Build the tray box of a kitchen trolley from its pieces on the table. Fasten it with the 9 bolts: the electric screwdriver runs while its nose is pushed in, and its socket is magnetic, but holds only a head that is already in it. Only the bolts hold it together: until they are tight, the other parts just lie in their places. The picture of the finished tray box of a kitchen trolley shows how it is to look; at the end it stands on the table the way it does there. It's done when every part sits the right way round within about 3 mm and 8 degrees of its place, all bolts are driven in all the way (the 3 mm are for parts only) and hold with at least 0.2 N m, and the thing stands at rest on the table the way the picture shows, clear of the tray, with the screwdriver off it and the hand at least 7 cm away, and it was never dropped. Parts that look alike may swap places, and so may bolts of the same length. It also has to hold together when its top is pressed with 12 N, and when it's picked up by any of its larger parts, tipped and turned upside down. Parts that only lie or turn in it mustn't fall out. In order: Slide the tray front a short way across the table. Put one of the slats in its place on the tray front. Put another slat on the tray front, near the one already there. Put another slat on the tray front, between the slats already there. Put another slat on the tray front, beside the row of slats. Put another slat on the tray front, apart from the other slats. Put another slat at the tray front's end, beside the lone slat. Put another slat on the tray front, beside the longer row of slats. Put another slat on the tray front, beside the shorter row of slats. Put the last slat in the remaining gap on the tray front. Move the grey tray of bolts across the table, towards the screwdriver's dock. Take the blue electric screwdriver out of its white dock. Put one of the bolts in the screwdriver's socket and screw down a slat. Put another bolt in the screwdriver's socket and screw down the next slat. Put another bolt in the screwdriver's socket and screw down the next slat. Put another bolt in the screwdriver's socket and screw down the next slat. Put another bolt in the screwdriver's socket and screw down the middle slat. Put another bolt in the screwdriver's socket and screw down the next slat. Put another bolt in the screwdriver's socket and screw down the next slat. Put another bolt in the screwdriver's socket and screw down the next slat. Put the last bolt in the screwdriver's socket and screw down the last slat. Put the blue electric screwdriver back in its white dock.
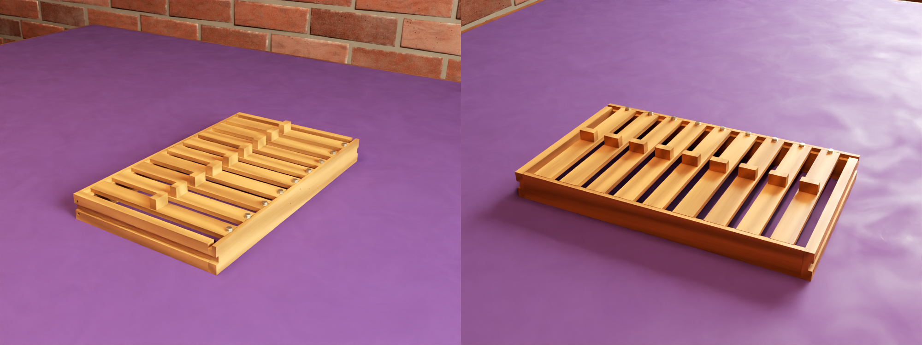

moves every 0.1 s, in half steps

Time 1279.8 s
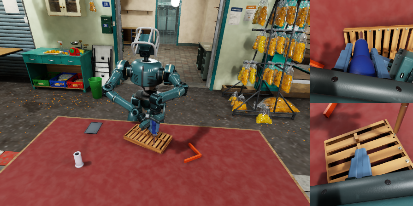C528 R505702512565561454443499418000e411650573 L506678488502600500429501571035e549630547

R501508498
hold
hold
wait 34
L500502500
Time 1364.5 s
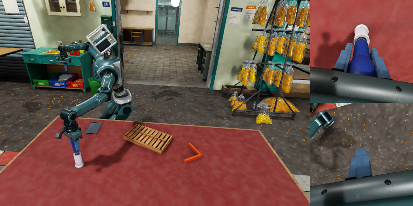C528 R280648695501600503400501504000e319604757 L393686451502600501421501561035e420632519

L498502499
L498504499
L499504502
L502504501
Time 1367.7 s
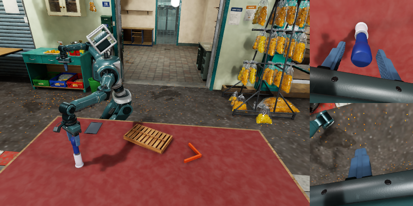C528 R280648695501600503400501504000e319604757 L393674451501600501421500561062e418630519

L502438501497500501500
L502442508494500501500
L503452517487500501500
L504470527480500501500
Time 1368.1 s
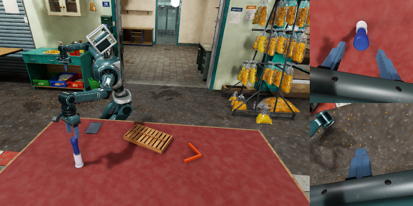C528 R280648695501600503400501504000e319604757 L394662452501600496421503561062e422628520

L504482537476500503500
L505490542473500504500
L505494549471500504500
L506498545473500504500
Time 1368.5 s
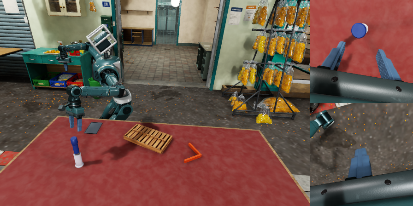C528 R280648695501600503400501504000e319604757 L395659461499597476421514559062e443627527

L504500534481500504500
L500502517491500503500
hold
hold
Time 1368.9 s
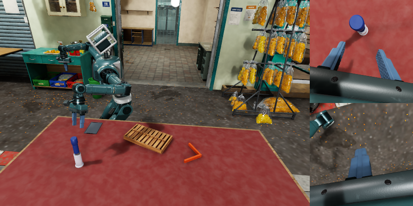C528 R280648695501600503400501504000e319604757 L395659466497594467420518558062e451627531

hold
hold
hold
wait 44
R500500500500500500540
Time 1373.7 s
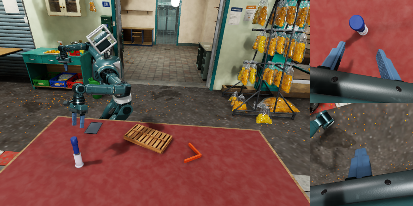C528 R280648695501600503400501504000e319604757 L395660466497594467420518558062e451627531

R500500500500500500540
R500500500500500500540
R500500500500500500540
R500500500500500500540
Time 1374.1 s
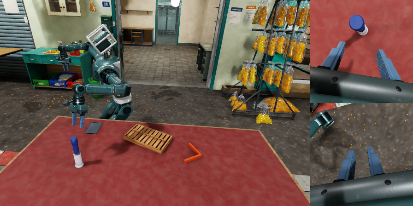C528 R280648695501600503400501504029e319604757 L395660466497594467420518558062e451627531

R500500500500500500533
hold
hold
hold
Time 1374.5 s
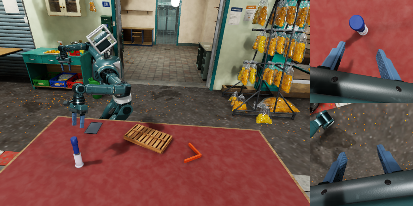C528 R280648695501600503400501504062e319604757 L395660466497594467420518558062e451627531

hold
hold
hold
hold
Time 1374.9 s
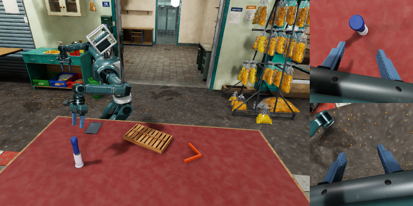C528 R280648695501600503400501504062e319604757 L395660466497594467420518558062e451627531

hold
hold
hold
hold
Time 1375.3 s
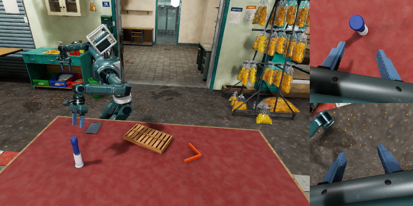C528 R280648695501600503400501504062e319604757 L395660466497594467420518558062e451627531

done
